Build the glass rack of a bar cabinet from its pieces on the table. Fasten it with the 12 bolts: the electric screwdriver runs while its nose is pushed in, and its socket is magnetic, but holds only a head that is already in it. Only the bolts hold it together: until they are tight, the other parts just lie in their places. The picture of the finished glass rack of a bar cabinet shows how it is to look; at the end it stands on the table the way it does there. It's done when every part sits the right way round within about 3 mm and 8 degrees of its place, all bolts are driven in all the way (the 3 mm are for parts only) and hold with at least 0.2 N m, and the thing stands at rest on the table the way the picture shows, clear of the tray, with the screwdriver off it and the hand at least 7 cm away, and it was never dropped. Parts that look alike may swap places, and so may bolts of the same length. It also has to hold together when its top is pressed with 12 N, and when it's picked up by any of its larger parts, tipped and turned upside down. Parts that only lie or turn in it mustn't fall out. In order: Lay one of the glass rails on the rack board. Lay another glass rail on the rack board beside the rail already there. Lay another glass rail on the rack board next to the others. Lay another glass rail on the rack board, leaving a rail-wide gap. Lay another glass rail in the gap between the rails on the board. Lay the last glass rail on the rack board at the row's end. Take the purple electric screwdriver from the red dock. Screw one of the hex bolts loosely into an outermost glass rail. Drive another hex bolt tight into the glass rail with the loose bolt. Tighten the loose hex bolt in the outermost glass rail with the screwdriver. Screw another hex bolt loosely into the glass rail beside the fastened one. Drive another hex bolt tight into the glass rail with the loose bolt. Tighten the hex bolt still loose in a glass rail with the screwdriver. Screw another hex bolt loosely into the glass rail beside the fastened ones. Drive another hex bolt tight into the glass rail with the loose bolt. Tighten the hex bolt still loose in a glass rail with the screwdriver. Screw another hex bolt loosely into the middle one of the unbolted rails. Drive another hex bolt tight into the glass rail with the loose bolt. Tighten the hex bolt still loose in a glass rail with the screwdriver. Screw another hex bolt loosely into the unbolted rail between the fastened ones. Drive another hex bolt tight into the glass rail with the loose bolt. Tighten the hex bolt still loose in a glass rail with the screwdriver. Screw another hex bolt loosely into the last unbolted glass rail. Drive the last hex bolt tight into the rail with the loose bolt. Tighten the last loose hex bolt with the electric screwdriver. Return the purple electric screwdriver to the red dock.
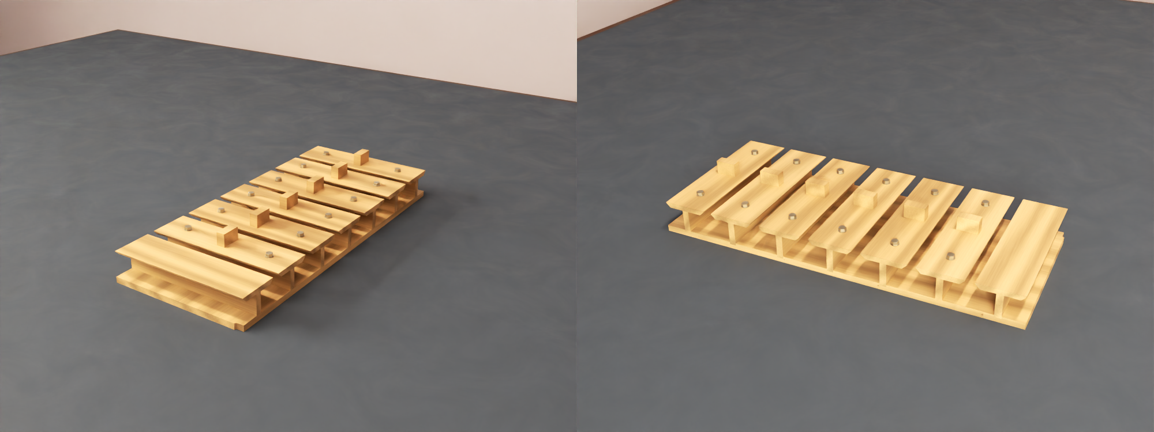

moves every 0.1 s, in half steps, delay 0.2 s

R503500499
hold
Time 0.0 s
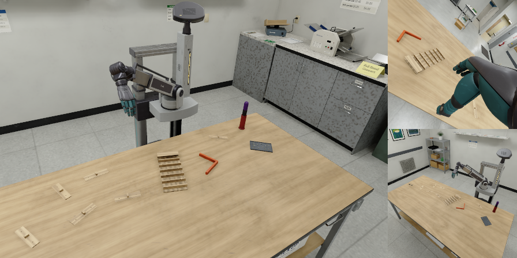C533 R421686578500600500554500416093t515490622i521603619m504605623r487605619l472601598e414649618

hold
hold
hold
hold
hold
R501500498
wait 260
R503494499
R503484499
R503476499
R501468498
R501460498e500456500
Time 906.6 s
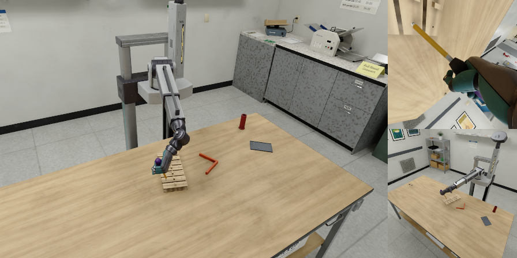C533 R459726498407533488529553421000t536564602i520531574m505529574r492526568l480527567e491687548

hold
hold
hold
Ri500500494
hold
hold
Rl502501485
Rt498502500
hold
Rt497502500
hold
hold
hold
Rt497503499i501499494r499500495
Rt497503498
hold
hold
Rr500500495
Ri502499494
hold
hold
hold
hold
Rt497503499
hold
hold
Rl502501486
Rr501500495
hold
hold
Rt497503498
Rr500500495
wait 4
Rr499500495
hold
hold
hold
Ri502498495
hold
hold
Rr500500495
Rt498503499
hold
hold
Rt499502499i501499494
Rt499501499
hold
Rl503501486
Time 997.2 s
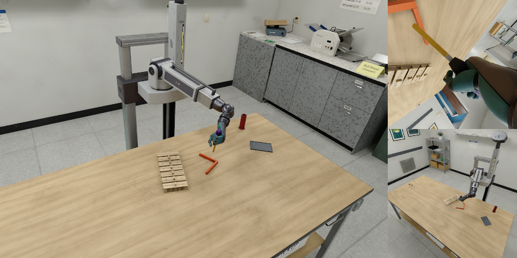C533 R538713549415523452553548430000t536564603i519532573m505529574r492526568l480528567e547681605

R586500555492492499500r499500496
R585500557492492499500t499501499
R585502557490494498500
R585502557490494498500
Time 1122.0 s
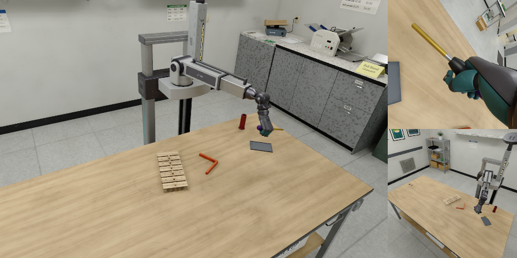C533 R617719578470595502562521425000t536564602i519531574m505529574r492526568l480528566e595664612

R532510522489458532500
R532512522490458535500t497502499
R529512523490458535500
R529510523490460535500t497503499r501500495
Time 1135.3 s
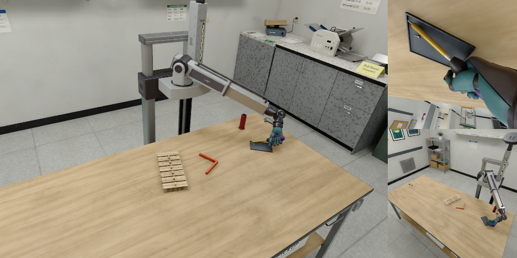C533 R645748599465500406517598494000t536566601i519532573m505529574r492526568l480528566e638712654

hold
Ri501499495r500500495
hold
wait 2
Rt499502499
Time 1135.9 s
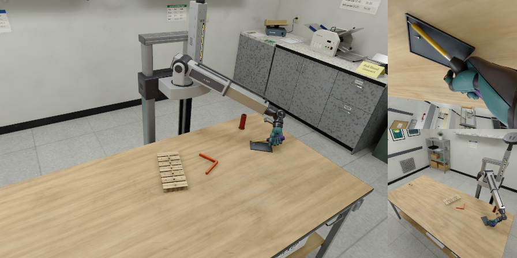C533 R645748600465500406517598494000t536565602i519532573m505529574r491526568l480528566e638712654

Rr499500495
hold
hold
hold
hold
hold
Ri502499495r500500495
hold
hold
Ri501499495
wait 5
Rr501500495
hold
Ri500499495
hold
Rr500500495
hold
hold
hold
hold
Rr499500495
hold
Rl503501486
hold
Rt498503500
Rl502501486
Rt498503499
hold
Ri501499495
Rr500500495
Rt498503498
R499496497
R502490496t498503497r501501495
R503478497
R501462498
R488448493500502496500r500500495
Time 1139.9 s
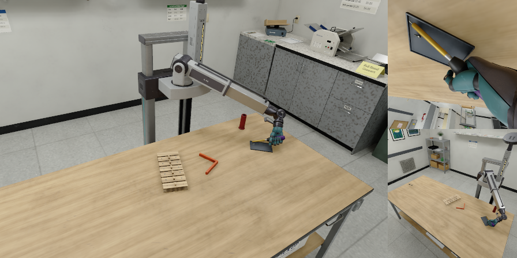C533 R645746600465500406517598494000t536566601i519532573m505529574r492526568l480528566e639710654

R465438479497504492500
R441444465494506489500i502498495
R424464453493508486500t498502500
R415480450491510485500
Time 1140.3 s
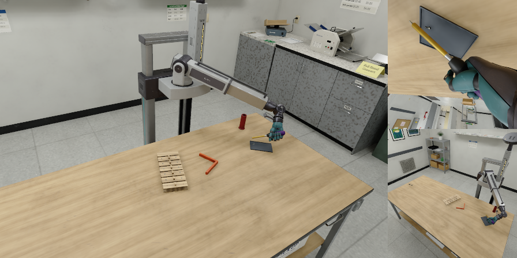C533 R638734595463499407522597490000t536566601i519531573m505529574r492526568l480528566e631700651

R411488448491510485500t498501500
R412488446492512484500t498500500i501499495
R412486446492512484500r499500495
R412486446491510485500t499501500
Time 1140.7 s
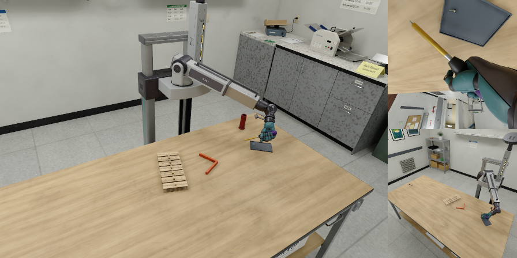C533 R619731584455498411532593481000t536565602i519531574m505529574r492526568l480528566e613698642

R412488446491510485500
R414490447491512485500
R413490449492512484500r500499495
R411488448492512484500
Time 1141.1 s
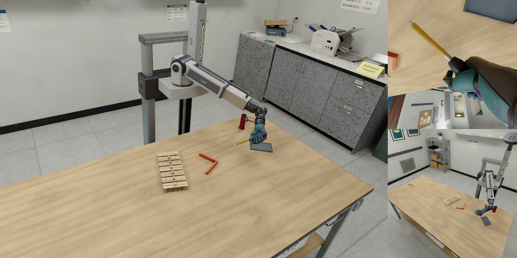C533 R599728572447497415541587471000t536564602i519531574m505529574r491526568l480528566e597697634

R412488446491512485500
R412490446491512485500
R411490448491512485500
R411488448491512485500i500499495
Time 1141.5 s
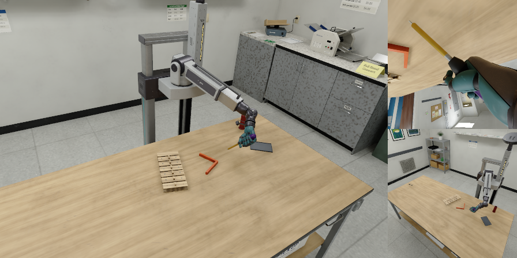C533 R579726561439497420548579461000t536564603i519531574m505529574r491526568l480528566e580696625

R414486447491514485500
R414486447491514485500
R414488447491512485500t498502499
R414488447491512485500t497502499r500500495
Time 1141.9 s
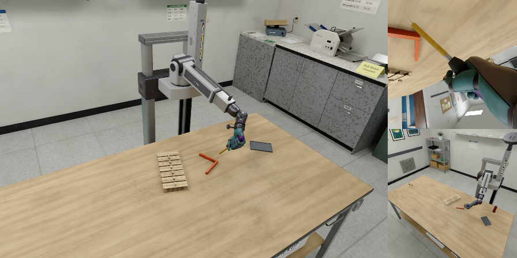C533 R560723550431499427551570450000t536564603i519531573m505529574r491526568l480528566e566694616

R414486447490512487500
R414486447490512487500t497503499
R413488444490512487500i501500495
R413490444488512486500t497503498
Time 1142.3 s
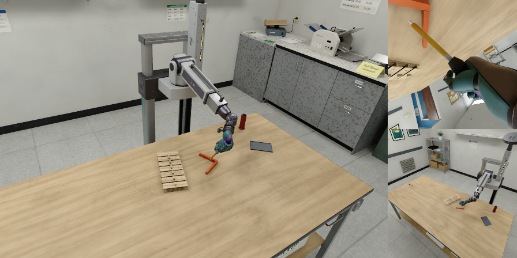C533 R540721538425501434553560440000t535564602i519531573m505529574r492526568l480528566e551693606

R413490444488512486500
R414488447490510487500
R414488447490510487500
R414488447490510487500
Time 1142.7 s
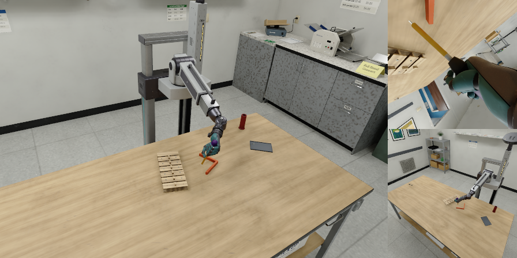C533 R521718526419503441553549431000t535565602i519532573m505529574r492526568l480528566e537693595

R414486447489510489500
R413486449488510488500
R413486449488508488500t498503499i502499495
R414488447489506489500
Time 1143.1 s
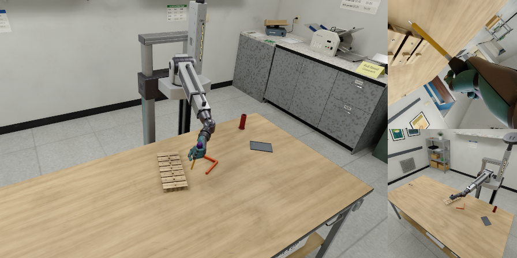C533 R501716515415506448550538423000t535565601i519532573m505529574r492526568l480528566e523692585

R412488446489506489500
R412488446489508489500
R412488446489508489500
R422496453491504490500t497503499r501501495
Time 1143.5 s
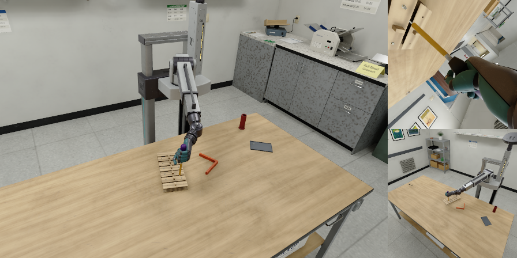C533 R481713504413509452548527417000t535565602i519532573m505529574r492526568l480528566e508692574

R443512466494502493500
R466522477495502496500
R488522488r500500495
R499518497
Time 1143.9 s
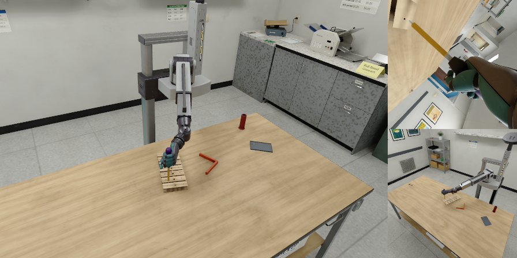C533 R468715496412511454547520414000t535565602i519532573m505529574r492526568l480528566e497694566

Rt497503498
hold
hold
Rr499500495
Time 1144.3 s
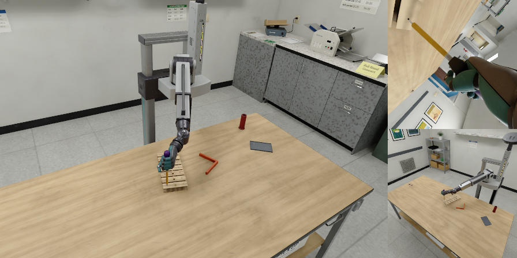C533 R467718496412511454547520414000t535565602i519532573m505529574r492526568l480528566e497697566

hold
Rl501501486
Ri501498496
hold
Rl502501486
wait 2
Rr500499495
Ri502499495
hold
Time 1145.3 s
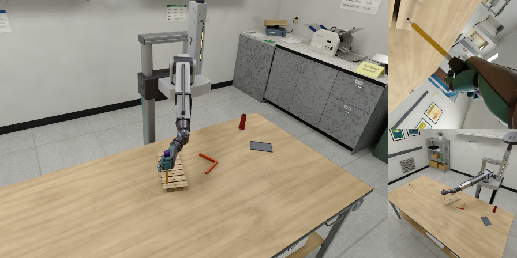C533 R467718496412511454547520414000t534565602i519531574m505529574r491526568l480528566e497697566

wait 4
Rt498503498
hold
Rr501500495l503501486
Ri501499495
hold
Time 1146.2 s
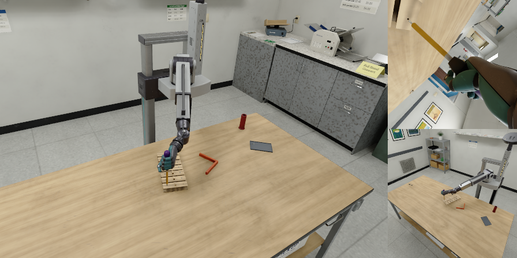C533 R467718496412511454547520414000t535565601i519531574m505529574r492526568l480528566e497697566

Rr500500495
Rl502501486
Rt498503499
hold
Rt499502499r499500495
hold
hold
Rl502501486
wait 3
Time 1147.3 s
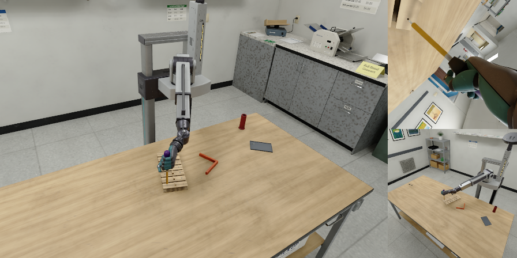C533 R467718496412511454547520414000t536565602i519531574m505529574r491526568l480528566e497697566

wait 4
Rl501501486
Rr500501495
Rt499503498
Rl502501486
hold
hold
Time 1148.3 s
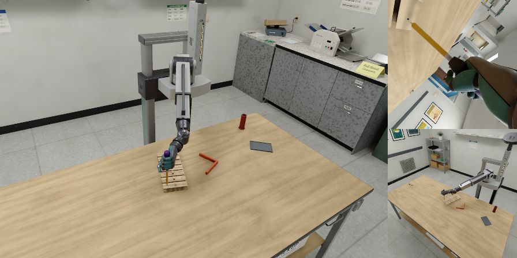C533 R467718496412511454547520414000t536565601i519531574m505529574r492526568l480528566e497697566

Rt498503499i501500495r500500495
Rl502501486
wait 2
Ri501499495
R503502499t498502499
hold
R503500499
hold
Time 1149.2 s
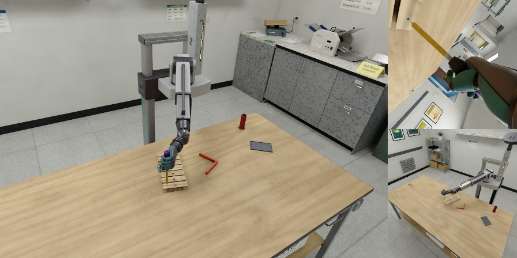C533 R468718496412511454547520414000t536566601i519532573m505529574r492526568l480528566e497697566

hold
hold
Ri501498495r500499495
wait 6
Ri500499495
Rr500500495
hold
hold
Ri501499495
hold
hold
hold
hold
Rt498502498l503501486
hold
hold
Rl502501486
hold
Rt499502500
hold
hold
hold
Ri502499495r499500495
hold
Rl502501486
hold
hold
Rt498501500i501499495
hold
Rr500501496
hold
hold
Rt498501499i500499495
hold
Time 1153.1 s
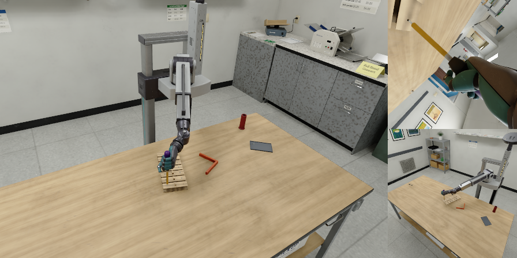C533 R468718496412511454547520414000t536564602i519531573m505529574r492526568l480528566e497697566

hold
Rr500500495
Rt498502500
Rl501501486
R500502500t497502500i501499496
R500504500t497502499
R500506500l502501486
Rt497503498
hold
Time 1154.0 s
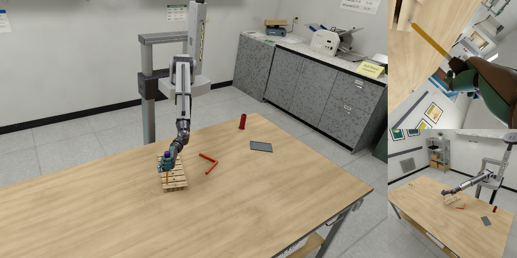C533 R468719496412511454547520414000t535564602i519531574m505529574r492526568l480528566e497698566

hold
Rr500499495
hold
hold
Rt497503498l502501486
hold
hold
hold
Rt498503499i502500495
hold
hold
hold
hold
hold
Rt497503499r500500495
hold
Ri501499495l503501486
hold
hold
Rl502501486
hold
Ri502498495
hold
Rt497503498
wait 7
Rt498503498
Rl501501486
hold
hold
Rt498502499r500501496
Rl502501486
hold
Ri501499495
hold
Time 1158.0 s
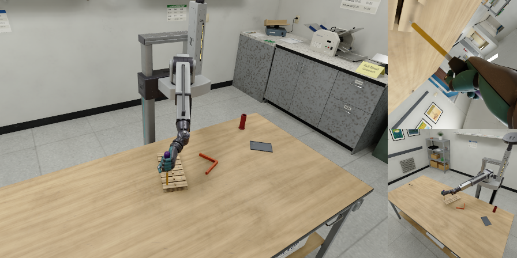C533 R468719496412511454547520414000t535565601i519531574m505529574r492526568l480528566e497698566

Rt498502499r500500495l502501486
hold
Rt499502499
R502500501
R502502501
R502504501
hold
R501504498r500499495
hold
R500502500
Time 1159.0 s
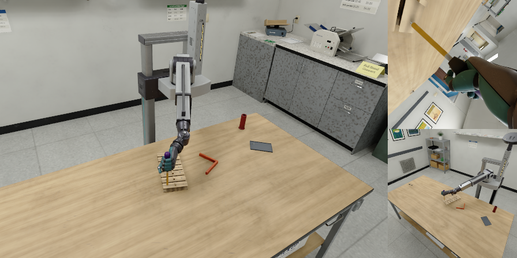C533 R468720496412511454547520414000t536565601i519531574m505529574r492526568l480528566e498699566

hold
Rt499503500
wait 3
Rt498503498
hold
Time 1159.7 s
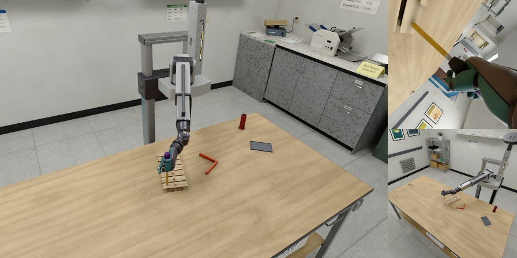C533 R468720496412511454547520414000t536565602i519531574m505529574r492526568l480528566e497699566

Rt498503497
hold
hold
hold
Ri500499495
hold
Rr499500495
hold
hold
hold
Rt498502499i501499495
hold
Rr500500496
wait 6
Rr501500495
hold
Rt498502500i502499495
hold
hold
hold
hold
Rt498503498r499500495
hold
hold
hold
Ri501499495
hold
hold
Rt499503498
hold
hold
hold
Rr500500496
Ri500499495
R503502499
R503506499
R500508500
Rt498502498
R501506498
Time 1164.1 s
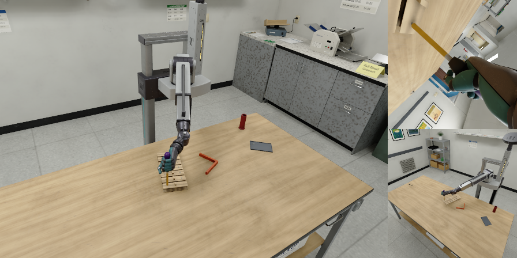C533 R468721496412511454547520414000t536565601i519531573m505529574r491526568l480528566e497699566

R503506499
R503506499r501500495
hold
Rt499502500i501498495
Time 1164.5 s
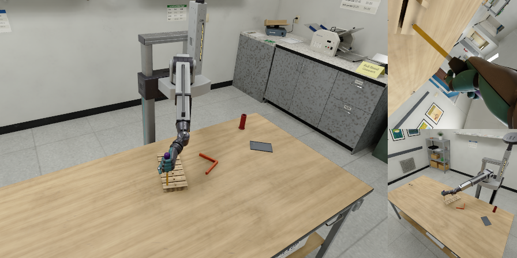C533 R468721496412512454547520414000t536566600i519531573m505529574r491526568l480528566e497699566

hold
hold
R503506499t498501500
hold
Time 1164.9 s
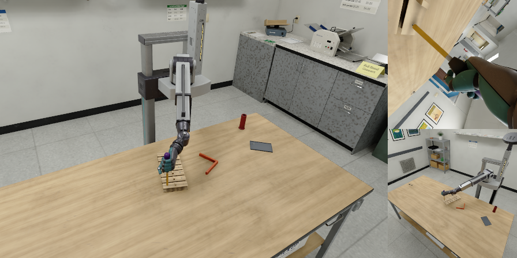C533 R468721496412512454547520414000t536565602i519531574m505529574r492526568l480528566e497699566

Rt498500500
Ri502499495
Rr500500495
hold
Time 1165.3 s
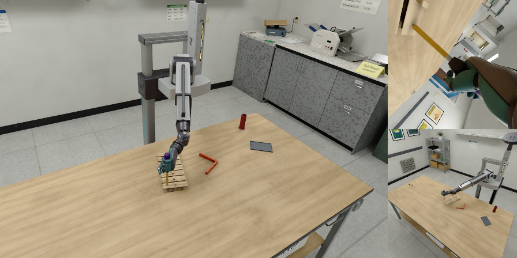C533 R468722496412512454547520414000t536564602i519531574m505529574r492526568l480528566e497700566

hold
Ri501500494
R501506498
hold
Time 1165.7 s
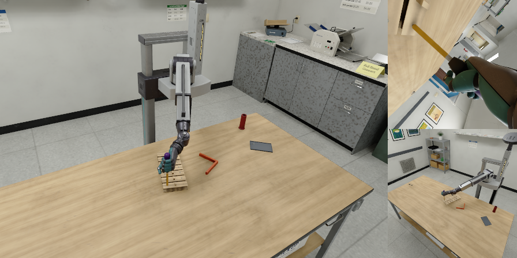C533 R468722496412512454547519414000t536564602i519531574m505529574r492526568l480528566e497700566

hold
hold
R503502499
R503498499
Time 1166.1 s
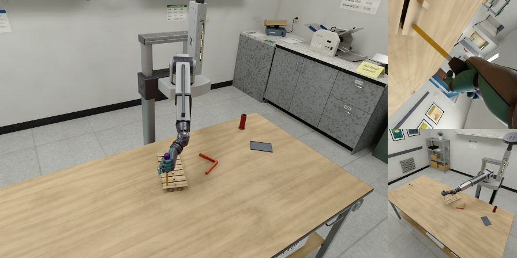C533 R468722496412512454547519414000t536564602i519531573m505529574r492526568l480528566e497700566

Rr500500495
R503500499
Ri501500495
R500500500
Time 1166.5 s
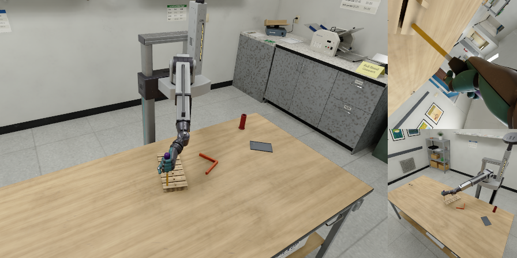C533 R468721496412511454547520414000t536564602i519531573m505529574r492526568l480528566e497699566

hold
hold
hold
hold
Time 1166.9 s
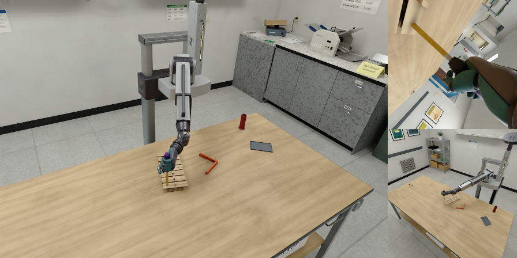C533 R468721496412511454547520414000t535564602i519531573m505529574r492526568l480528566e497699566

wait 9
Rr499500495
hold
hold
hold
Rr500500495
hold
hold
hold
Ri500499495
hold
Rr501500495
Rt498502499
hold
hold
Rt498503499
Ri501499495
Rr500500495
hold
hold
Rt497503499i502499495
hold
hold
Rr499500495
R503500497t497503498
R509500493505500504500
R514500486511500511500
R520502478517500516500
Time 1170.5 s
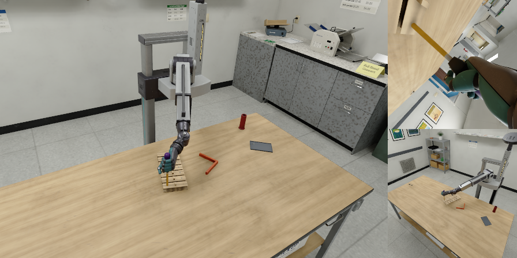C533 R468721495412510454547522414000t535565602i519531574m505529574r491526568l480528566e498699565

R522502472523500518500
R526504469525498519500r500500495
R526506469525498519500t498502499
R523508471525498519500r501500495
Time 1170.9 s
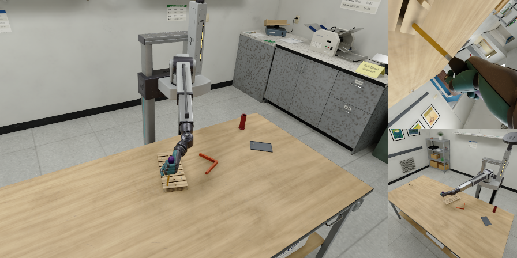C533 R473721490411506455543541420000t535565602i519531574m505529574r491526568l480528566e504697558

R522508472521498517500
R519508480516498513500t499501500
R512504488511498509500
R505500493507500505500
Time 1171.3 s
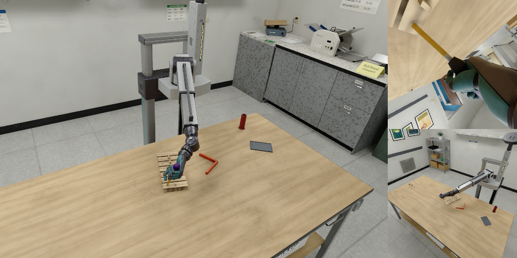C533 R478723484411501454538558428000t535565602i519531574m505529574r492526568l480528566e509697550

R503494497
R500486500t499501499
R500482500
R500486500t498501499
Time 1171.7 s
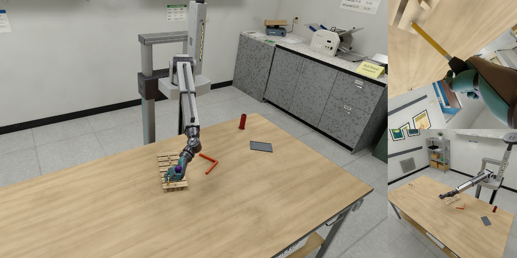C533 R478722484411500454537561430000t536564602i519531573m505529574r492526568l480528566e511696548

hold
Rr499500495
hold
hold
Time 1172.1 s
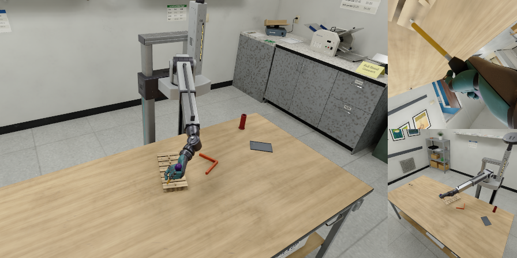C533 R478720484411500454537561430000t535564602i519532574m505529574r491526568l480528566e510694548

Ri501500495
hold
hold
hold
Ri500499496
Rt497502500
Rr500500495
hold
hold
Rt497503499
hold
hold
hold
Rt498503498
Ri502499495
hold
Rr501500495
hold
hold
Rt497503498
hold
Rr500500495
hold
hold
Rr499500495l502502487
hold
hold
hold
Rl502501486
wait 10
Rr500500495
hold
Rt498503499
hold
hold
Ri502498495
hold
Rr501499495
Rt499502499l501501485
Rt499501500
Rt499500500
Ri501499495r500500495l502501485
hold
